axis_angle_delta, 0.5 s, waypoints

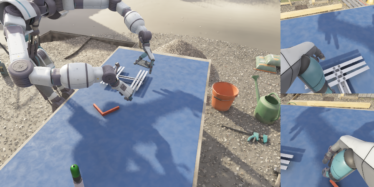R 794 -226 116, -29 48 -83, 92 -8 -38, 12, tips 21 42 153, 34 74 154, 9 74 155. L 801 169 116, -38 -42 -82, -92 8 38, 86, tips 21 14 152, 22 -130 153, 8 -55 93. Base. Camera 1229 -1286 968, -24 77 -59, 95 30 2

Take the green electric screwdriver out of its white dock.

right position: 0.0 0.0 0.0; gripper: 1.3; thumb: 0.0 0.0 0.0; index: 0.0 0.1 0.1; middle: 0.0 0.0 0.0
left position: 0.0 0.0 0.1; rotation: 0.04 -0.86 0.51 0.1; thumb: 0.1 -0.1 0.0; index: 0.0 0.0 0.0; middle: 0.0 0.0 0.0
base: -0.1 -4.9 -0.1
